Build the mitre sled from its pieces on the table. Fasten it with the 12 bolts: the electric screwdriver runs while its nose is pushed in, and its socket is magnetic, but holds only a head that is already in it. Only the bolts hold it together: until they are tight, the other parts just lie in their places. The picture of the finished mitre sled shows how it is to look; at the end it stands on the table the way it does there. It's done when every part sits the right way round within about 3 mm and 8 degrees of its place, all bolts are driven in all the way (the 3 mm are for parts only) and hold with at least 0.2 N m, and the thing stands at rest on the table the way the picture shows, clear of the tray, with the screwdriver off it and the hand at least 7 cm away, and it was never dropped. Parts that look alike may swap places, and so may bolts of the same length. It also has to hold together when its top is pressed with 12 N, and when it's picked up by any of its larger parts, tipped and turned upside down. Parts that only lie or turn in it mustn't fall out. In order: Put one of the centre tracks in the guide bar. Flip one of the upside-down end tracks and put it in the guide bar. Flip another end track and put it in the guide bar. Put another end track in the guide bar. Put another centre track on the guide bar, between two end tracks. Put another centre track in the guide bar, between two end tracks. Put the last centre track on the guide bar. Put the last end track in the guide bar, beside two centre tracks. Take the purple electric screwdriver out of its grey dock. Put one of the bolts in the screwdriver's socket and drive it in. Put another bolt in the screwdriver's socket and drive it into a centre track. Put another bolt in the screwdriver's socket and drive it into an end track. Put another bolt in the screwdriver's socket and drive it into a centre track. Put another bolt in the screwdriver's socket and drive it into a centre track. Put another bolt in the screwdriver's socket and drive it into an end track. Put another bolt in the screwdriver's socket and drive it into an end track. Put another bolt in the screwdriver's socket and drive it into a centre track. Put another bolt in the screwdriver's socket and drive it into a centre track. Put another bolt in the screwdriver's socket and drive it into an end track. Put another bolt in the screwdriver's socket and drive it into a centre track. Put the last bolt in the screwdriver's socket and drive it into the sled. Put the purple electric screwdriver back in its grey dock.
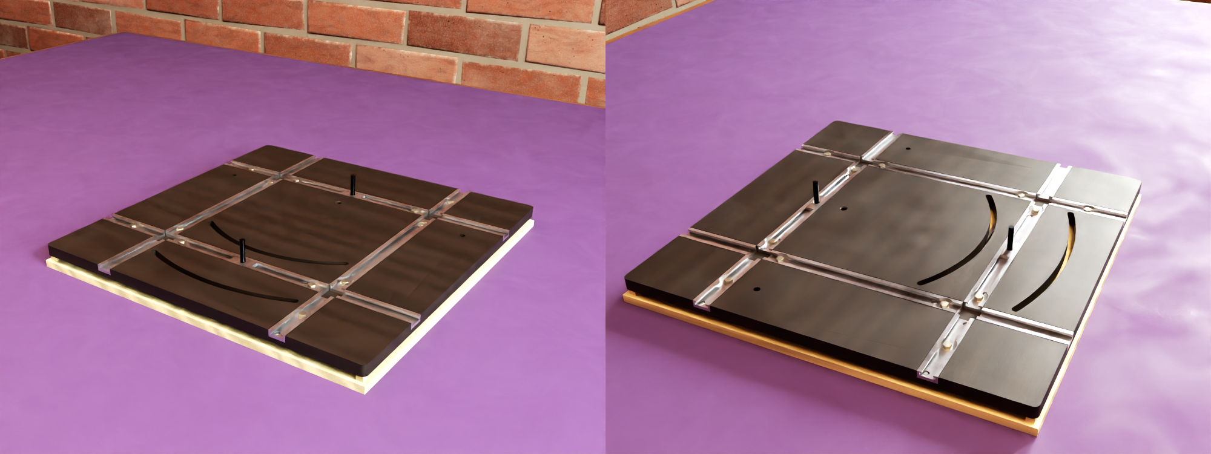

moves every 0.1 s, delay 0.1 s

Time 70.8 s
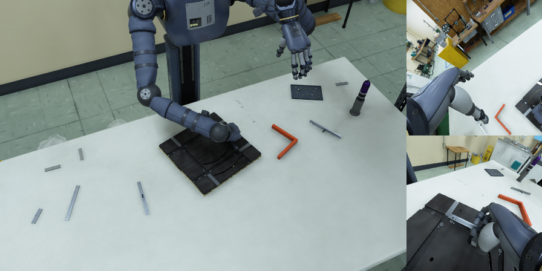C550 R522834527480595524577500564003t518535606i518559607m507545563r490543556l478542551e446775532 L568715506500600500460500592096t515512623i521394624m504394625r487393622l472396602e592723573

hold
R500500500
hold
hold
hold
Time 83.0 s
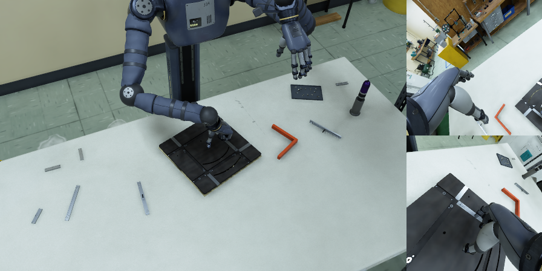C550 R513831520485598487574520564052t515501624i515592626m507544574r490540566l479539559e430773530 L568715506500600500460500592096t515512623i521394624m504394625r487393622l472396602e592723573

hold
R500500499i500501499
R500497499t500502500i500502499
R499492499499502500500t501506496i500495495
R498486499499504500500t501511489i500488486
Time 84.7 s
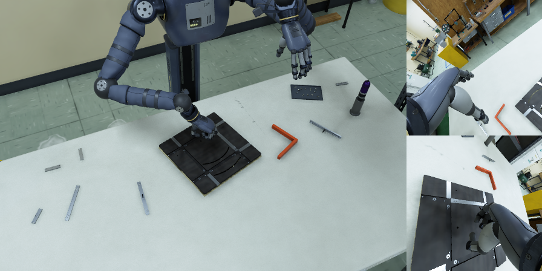C550 R497824518490599488599510500014t517526606i517566608m507544574r490540566l479539559e399771542 L568715506500600500460500592096t515512623i521394624m504394625r487393622l472396602e592723573

R479501499500518494500t500501500i500501500m499500500r500501500l500500501
R478501500500518494500i500502500r500500501l500500501
R478500500500517494500m500500502
R477500499500517494500i500501500
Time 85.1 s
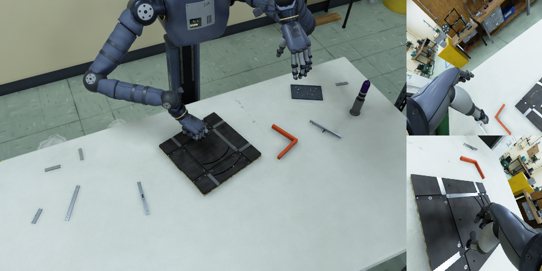C550 R488824518496599490596501473013t517527606i518566607m506544574r490541566l479539560e388769550 L568715506500600500460500592096t515512623i521394624m504394625r487393622l472396602e592723573

R476500498500518494500
R476500499501517493500
R475500500501517493500
R473500501501517493500
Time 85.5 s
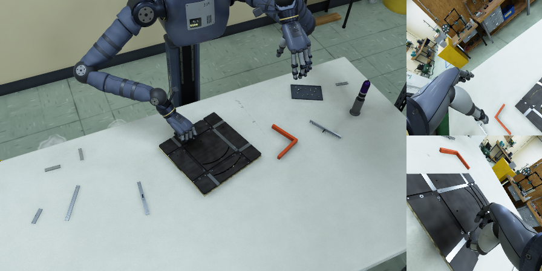C550 R478824517504600491586492449013t517527606i518567607m506544575r490540567l479539560e378765559 L568715506500600500460500592096t515512623i521394624m504394625r487393622l472396602e592723573

R472500501501518493500
R472500500501518493500
R473501500501517493500
R473500500501517494500
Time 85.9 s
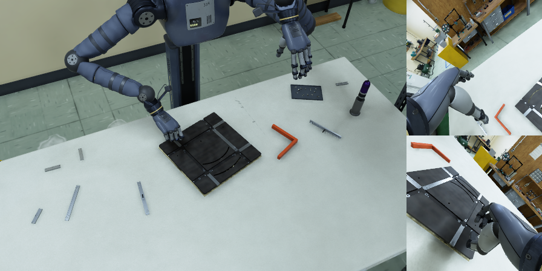C550 R466824517512599491568485429013t517527606i518567607m506544575r490540567l479539560e370759569 L568715506500600500460500592096t515512623i521394624m504394625r487393622l472396602e592723573

R471500500502517494500
R469501500502518493500e489490528
R469501501502518493500
R469501501502517494500
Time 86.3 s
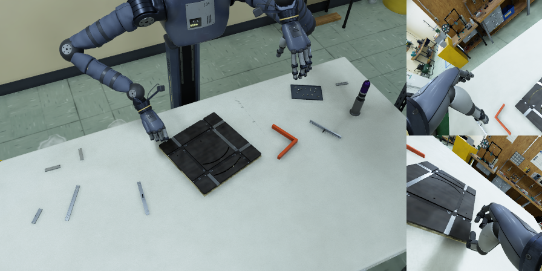C550 R453824517520597489546481413013t517527606i518567607m506544575r490540567l479539560e365755581 L568715506500600500460500592096t515512623i521394624m504394625r487393622l472396602e592723573

R469501500501517494500
R470501500501518494500
R469501501502518494500
R468501501503518494500
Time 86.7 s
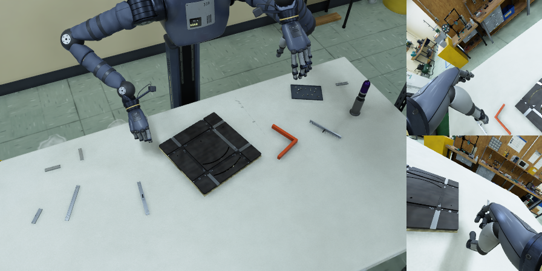C550 R440824517527595486520480404013t517527606i518567607m506544575r490540567l479539560e364756598 L568715506500600500460500592096t515512623i521394624m504394625r487393622l472396602e592723574

R468501501502518495500
R468501500502517495500
R468500500502517495500
R468500501503518495500e505501523
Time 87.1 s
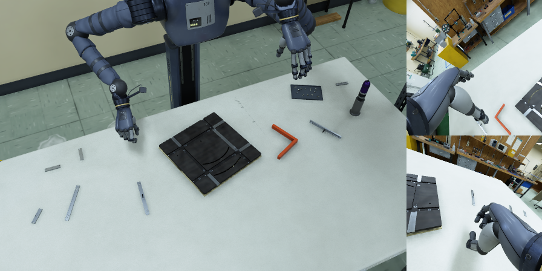C550 R426824517530593482492483402013t517527606i518567607m506544575r490540567l479539560e366757611 L568715506500600500460500592096t515512623i521394624m504394625r487393622l472396602e592723574

R468501503503518496500
R468501503502518497500
R468500502502518497500e507503517
R467501501503518496500
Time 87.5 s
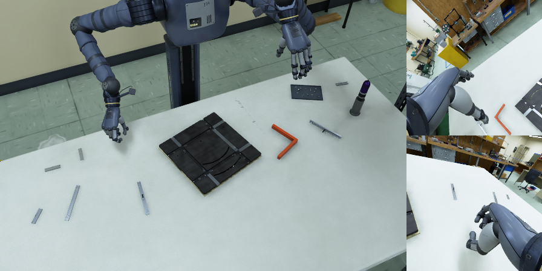C550 R412824517531592477465488407013t517527606i518567607m506544575r490540567l479539560e369758620 L568715506500600500460500592096t515512623i521394624m504394625r487393622l472396602e592723573

R466501500503518497500e510508514
R467500500503518498500e515515515
R468499500503518498500e518519514
R467499501503519498500e518521510
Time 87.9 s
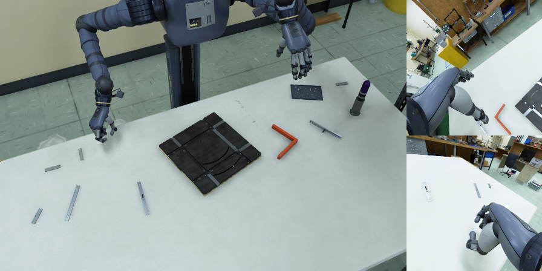C550 R397824517528592473441495419013t517527606i518567607m506544575r490540567l479539560e374763626 L568715506500600500460500592096t515512623i521394624m504394625r487393622l472396602e592723573

R466500500503519499500
R467501499504519500500
R468502499504519500500
R469502500503518501500
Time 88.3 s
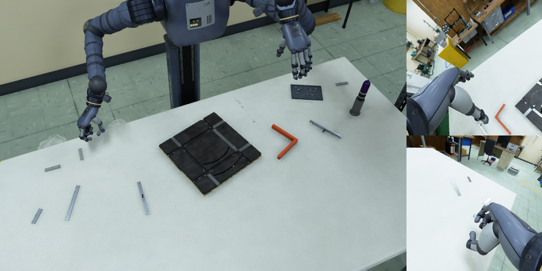C550 R382825517522593471421500439013t517527606i518567607m506544575r490540567l479539560e379769626 L568715506500600500460500592096t515512623i521394624m504394625r487393622l472396602e592723573

R471505501503517502500
R473509500503516502500e504511488
R478513499503513501500
R485516499502508501500
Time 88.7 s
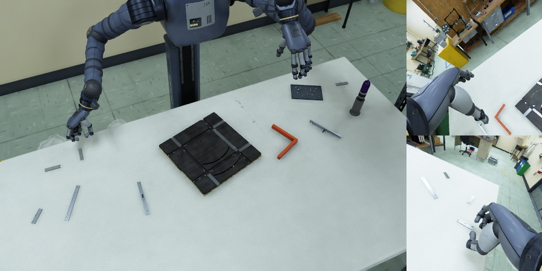C550 R369828517513595470408500461013t517527606i518567607m506544575r490540567l479539560e381774621 L568715506500600500460500592096t515512623i521394624m504394625r487393622l472396602e592723573

R493514499501504501500
R498510500
R500506500
hold
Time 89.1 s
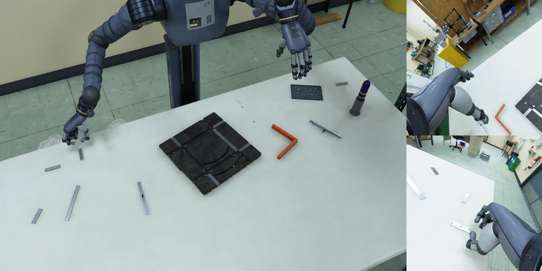C550 R367833517511595471406500466013t517527606i518567607m506544575r490540567l479539560e383777620 L568715506500600500460500592096t515512623i521394624m504394625r487393622l472396602e592723573

hold
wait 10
R501500499
R501501497
R502502493500500501500
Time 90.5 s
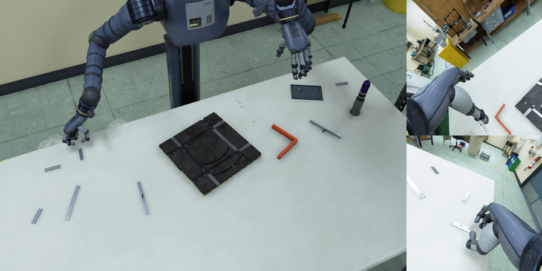C550 R367834516511595471406500466013t517527606i518567607m506544575r490540567l479539560e383777619 L568715506500600500460500592096t515512623i521394624m504394625r487393622l472396602e592723573

R504504487499500502500
R505506483499500503500
R506506480499500503500e503509481
R507507480499500503500
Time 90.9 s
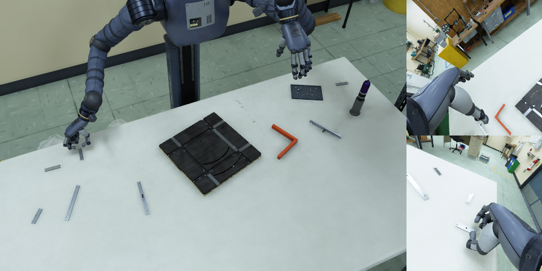C550 R368836510508595470406497466013t517527606i518567607m506544575r490540567l479539560e384781613 L568715506500600500460500592096t515512623i521394624m504394625r487393622l472396602e592723573

R505509483499500503500
R503511489
R502511495
R502510499
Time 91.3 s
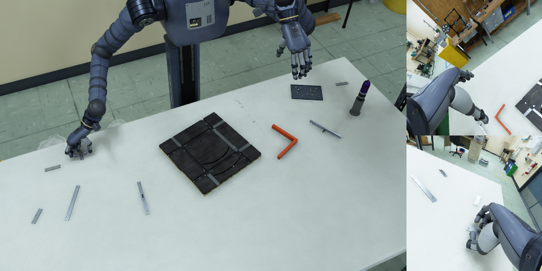C550 R370840504505595469406493466013t517527606i518567607m506544575r490540567l479539560e387784608 L568715506500600500460500592096t515512623i521394624m504394625r487393622l472396602e592723573

R501506500
R500503500
hold
R500503500
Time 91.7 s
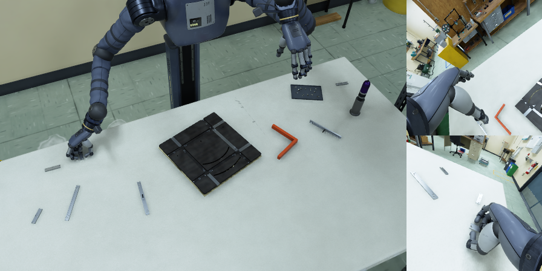C550 R371842504505595469406494466013t517527606i518567607m506544575r490540567l479539560e387785608 L568715506500600500460500592096t515512623i521394624m504394625r487393622l472396602e592723573

Rt500504500i500496500
R499502500500501501500t500502500i500498499m500500499r500500499l500500499
R499502500t500504499i500496498m500500497r500500497l500500498
R499502500500500500500t501506499i501495498l501500497
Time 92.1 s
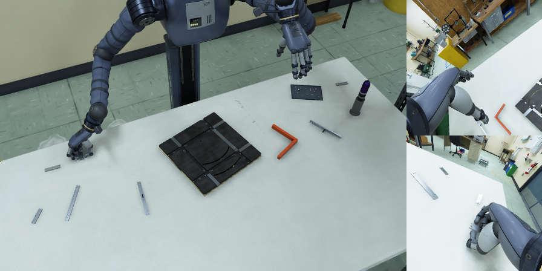C550 R371842504504595469406493466009t517529605i518564606m506544573r490540565l479539559e388785607 L568715506500600500460500592096t515512623i521394624m504394625r487393622l472396602e592723573

Rm500500497r500500497
Rm500500497r500500497l501500497
Rt500503500i500498500m500500497r500500497
Rm500500497r500500497l500500498
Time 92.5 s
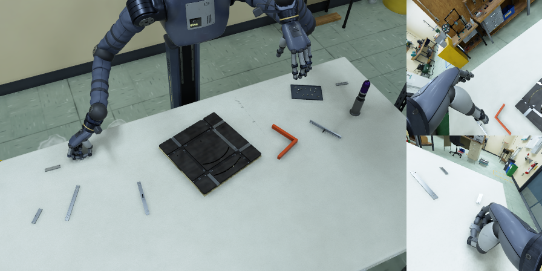C550 R371842504504595469406493466003t519534605i518560606m507544569r490540562l480539555e388785608 L568715506500600500460500592096t515512623i521394624m504394625r487393622l472396602e592723573

Rt499503499i500497500m500500497r500500497l500500498
Rm500500497l500500498
Rt500505499i501495499m500500497r500501497l500501498
Rt500505498m500500497
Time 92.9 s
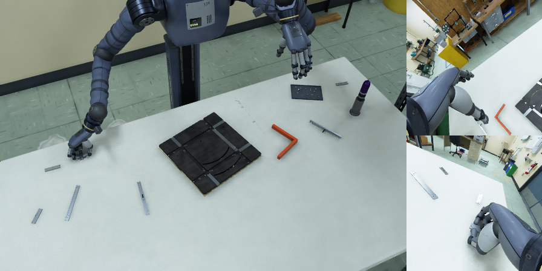C550 R370842504504595469406493466002t518534605i518560606m507544566r490540559l479539553e388785608 L568715506500600500460500592096t515512623i521394624m504394625r487393622l472396602e592723573

Rl500501499
R500502500t500506498m500501498r500501499l500501499
Rr500501499
Rm500501499l500501499
Rr500501499
hold
Rr499501499 Li499500500m500505500r500501500
Li497500500m500529496r500518501l500505503
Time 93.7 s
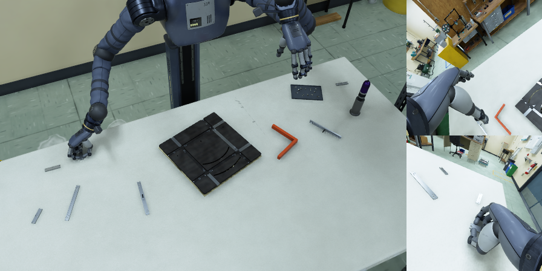C550 R370842504504595469406493466003t518535606i519560607m507545563r490542556l479541551e388785608 L568715506500600500460500592096t515512623i521394624m504394625r487393622l472396602e592723573

Li496500500m501554477r501547490l503533506
Li495500500m502553460r502563461l507560489
Lm502532455r502545449l507558460
Lr501519457l502531454
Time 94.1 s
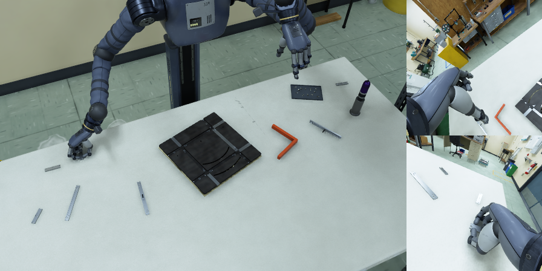C550 R370842504504595469406493466003t518535606i519560607m507545563r490543556l478541551e388785608 L568715506500600500460500592074t515512623i516395624m505451595r489452599l477444602e592723573

Lm500501489l501507471
Rt500505498 Lm500501496r501501494l500499489
Lr501500498l501499496
Lr500500498
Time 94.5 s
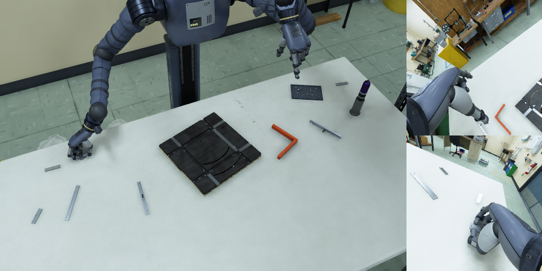C550 R370842504504595469406493466003t518535606i519560607m507545563r490543556l478541551e388785608 L568715506500600500460500592072t515512623i515395624m506456575r490460568l478462562e592723573

hold
Lr500500499l500500499
R500501500 L499501500499500501500t500494502i500512502
R500499500 L496503501497500502500t500488501i500517498e504504503
R501493501i501495498 L493508502495499505500i500516496e508509507
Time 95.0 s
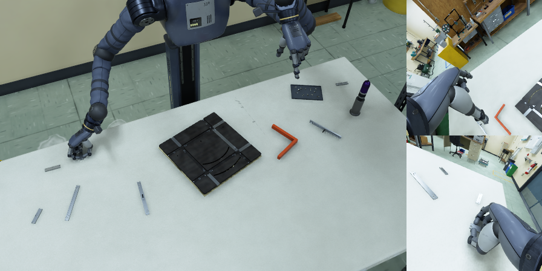C550 R370842504504595469406493466003t518535606i519560607m507545563r490543556l478541551e388785608 L568715506499600499460501592066t515510624i515401625m506457574r490460566l478461560e593724574

R505482501498498500500t500506497i501494497e493493506 L489515504492498508500t500489499i500512487e513517511
R511472501496496500500 L485522505489498511500t500491495i501512485e516524516
R519465502494493500500 L482528505488499513500t500489489i501511488e514532518
R525462502491490500500 L480531504488500514500t500488484i501510495
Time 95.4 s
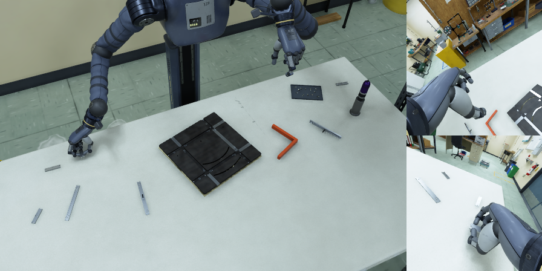C550 R374833504506594465408492463003t518535606i519559607m507545563r490543556l478541551e385781612 L561722507486598485457508590040t515494622i516422611m506457574r490460566l478461560e599734580

R528466503490488499500 L479536504489500514500t500490487i501509499
R530473502489487498500 L479538503489500514500t501489492i501505500
R531484502489486497500e501496521 L479540503488500515500t501490497i500505500
R531493502489486496500 L479543503489500516500t501495499i500503500
